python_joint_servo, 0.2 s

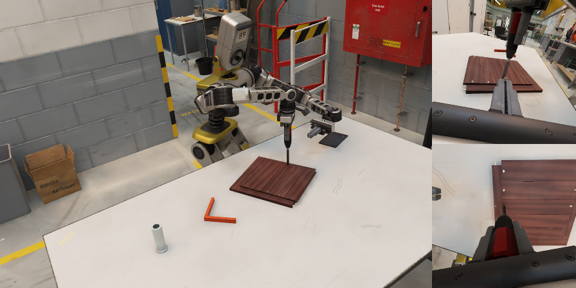R joints 121 34 -116 99 -66 79 41, 446 -145 183, 0 0 -100, 28 -96 0, 32. L joints 55 25 -57 64 -43 73 -88, 493 5 123, -23 -96 -14, -97 23 0, 2. Torso joints 321. Base. Camera 1095 -1466 982, -55 68 -49, 81 58 -11
right.servo_j([2.105, 0.590, -2.026, 1.724, -1.149, 1.384, 0.712])
right.gripper.move(0.032)
left.servo_j([0.967, 0.445, -1.002, 1.124, -0.743, 1.279, -1.535])
left.gripper.move(0.002)
torso.move(0.321)
base.move(0.000, 0.000, 0.000)

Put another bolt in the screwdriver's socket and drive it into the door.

right.servo_j([2.096, 0.592, -2.031, 1.732, -1.161, 1.369, 0.718])
right.gripper.move(0.000)
left.servo_j([0.969, 0.444, -1.002, 1.121, -0.743, 1.280, -1.536])
left.gripper.move(0.000)
